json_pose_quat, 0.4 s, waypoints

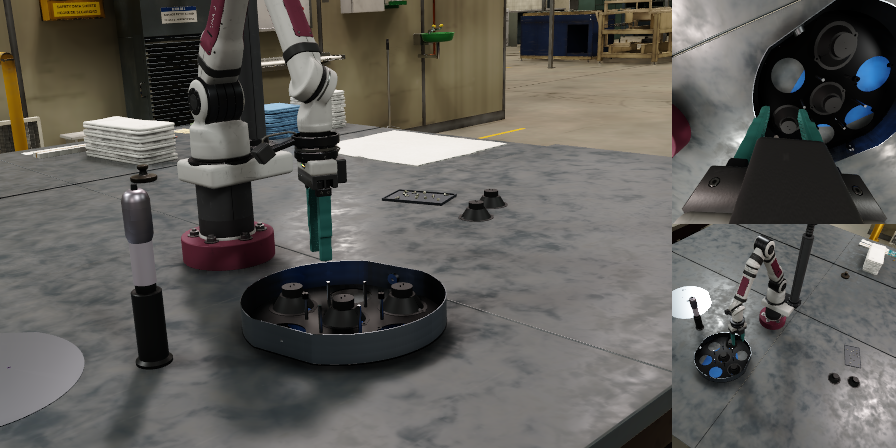R 313 -38 90, 1 -1 -100, 91 -41 1, 42. Camera 1169 -741 435, -73 63 -27, 66 75 -5
{"arm": {"position": [0.313, -0.038, 0.090], "rotation": [0.007, 0.840, 0.543, -0.001], "gripper": 0.042}}

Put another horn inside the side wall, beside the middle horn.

{"arm": {"position": [0.320, 0.064, 0.099], "rotation": [0.004, 0.808, 0.589, -0.001]}}
